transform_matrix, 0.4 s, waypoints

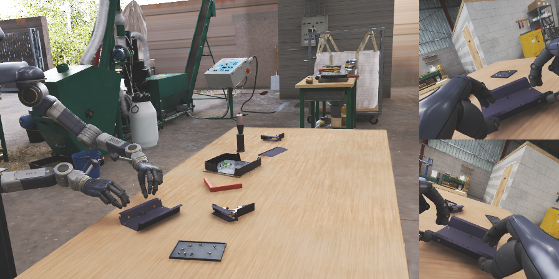R 652 -48 58, 59 19 -79, 79 -31 52, 26, tips 15 26 125, 24 67 126, 6 67 125, -10 40 66, -21 39 60. L 695 63 59, 31 -54 -78, -79 31 -53, 26, tips 15 -26 124, 24 -67 125, 6 -67 125, -10 -40 66, -21 -39 59. Base. Camera 1428 -1146 580, -36 90 -23, 93 35 -6
right matrix: 0.147 0.795 0.589 0.652 0.931 -0.313 0.189 -0.048 0.335 0.520 -0.786 0.058; gripper: 0.026; thumb: 0.015 0.026 0.125; index: 0.024 0.067 0.126; middle: 0.006 0.067 0.125; ring: -0.010 0.040 0.066; little: -0.021 0.039 0.060
left matrix: -0.531 -0.789 0.309 0.695 -0.780 0.313 -0.541 0.063 0.330 -0.528 -0.782 0.059; gripper: 0.026; thumb: 0.015 -0.026 0.124; index: 0.024 -0.067 0.125; middle: 0.006 -0.067 0.125; ring: -0.010 -0.040 0.066; little: -0.021 -0.039 0.059
base: 0.000 0.000 0.000

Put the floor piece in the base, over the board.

right matrix: 0.147 0.795 0.589 0.677 0.931 -0.313 0.189 -0.039 0.335 0.520 -0.786 0.027; thumb: 0.015 0.028 0.125; index: 0.024 0.066 0.126; middle: 0.006 0.066 0.125; ring: -0.010 0.040 0.067
left matrix: -0.531 -0.789 0.309 0.708 -0.780 0.313 -0.541 0.042 0.331 -0.528 -0.782 0.028; thumb: 0.015 -0.028 0.124; index: 0.024 -0.066 0.125; middle: 0.006 -0.066 0.125; ring: -0.010 -0.041 0.066; little: -0.021 -0.039 0.058
